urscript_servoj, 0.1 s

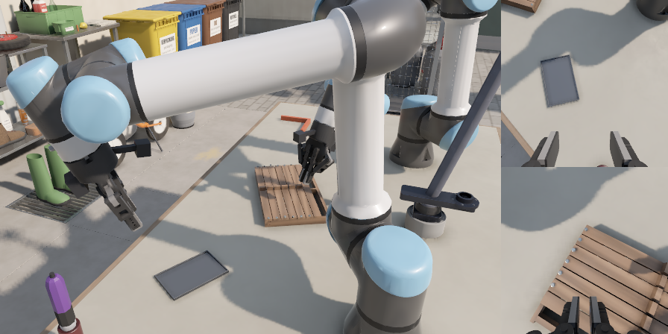R joints 43 6 130 161 85 -11, 322 41 884, 24 35 -91, 83 -56 0, 10. L joints -33 8 91 79 85 13, 527 536 1024, -24 -26 -94, -72 69 0, 50. Camera 72 1046 1454, 34 -82 -47, -93 -38 -2
servoj([0.7571, 0.1124, 2.2747, 2.8176, 1.4825, -0.1983]) # right
rq_move(225) # right
servoj([-0.5722, 0.1335, 1.5955, 1.3807, 1.4855, 0.2222]) # left
rq_move(104) # left

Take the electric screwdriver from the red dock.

servoj([0.7788, 0.1053, 2.3468, 2.9535, 1.5492, -0.0511]) # right
servoj([-0.5922, 0.1432, 1.5608, 1.4961, 1.5523, 0.1207]) # left
